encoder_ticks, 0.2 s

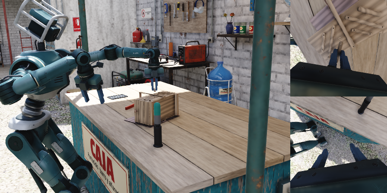R joints 74 79 -53 113 -72 94 -34, 391 -325 275, 11 32 -94, 94 -34 -1, 70. L joints 100 16 -102 46 -77 90 126, 622 166 215, 0 0 -100, 99 13 0, 11. Torso joints 356. Base. Camera 746 -1578 599, -10 97 -24, 99 10 -3
2895,2950,1440,3334,1223,3120,1666,70,3184,2229,887,2570,1176,3069,3485,11,356,0,0,2048

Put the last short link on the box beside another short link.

2895,2950,1440,3334,1223,3120,1667,70,3178,2235,886,2583,1174,3061,3491,0,356,0,0,2048
